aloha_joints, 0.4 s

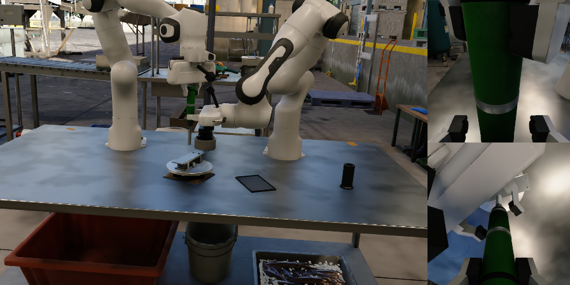R joints 102 -19 -55 132 -17 61 8, 402 -24 1079, -1 -1 -100, 76 -65 0, 30. L joints -46 29 76 147 107 54 14, 400 -20 997, 0 -100 -2, -100 0 1, 56. Camera 1883 149 1309, -96 -6 -27, -7 100 4
[-0.802, 0.498, 1.326, 2.559, 1.868, 0.938, 0.245, 0.70, 1.784, -0.323, -0.952, 2.300, -0.301, 1.065, 0.142, 0.37]

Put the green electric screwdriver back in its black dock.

[-0.786, 0.500, 1.324, 2.550, 1.880, 0.928, 0.244, 0.70, 1.784, -0.324, -0.951, 2.298, -0.301, 1.067, 0.141, 0.00]
